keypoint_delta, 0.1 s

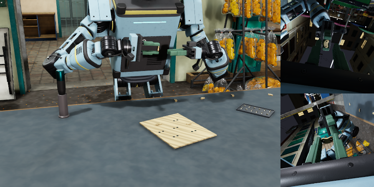R 70 226 1268, 97 8 25, -10 99 7, 26. L 139 249 1289, -97 0 -24, 24 1 -97, 26. Base. Camera 513, 0 32 95, 100 0 0

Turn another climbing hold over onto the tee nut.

R522523508497492502503483498 L500500500
